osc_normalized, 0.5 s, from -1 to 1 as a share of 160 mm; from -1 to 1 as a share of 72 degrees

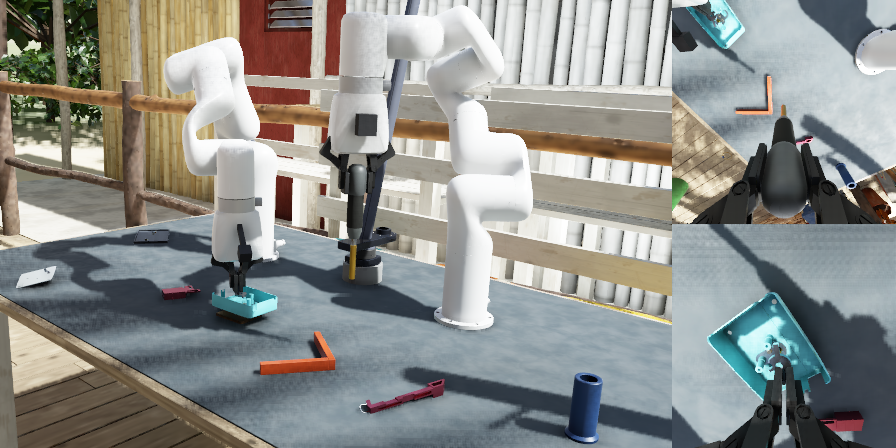R 395 -20 80, -2 1 -100, 86 -52 -2, 4. L 371 270 328, 0 0 -100, -82 58 0, 35. Camera 1287 1016 518, -74 -64 -22, -66 75 4

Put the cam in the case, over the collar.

[0.002, 0.007, -0.080, 0.001, -0.001, -0.002, 1.00, 0.000, 0.000, 0.000, 0.000, 0.000, 0.000, 1.00]
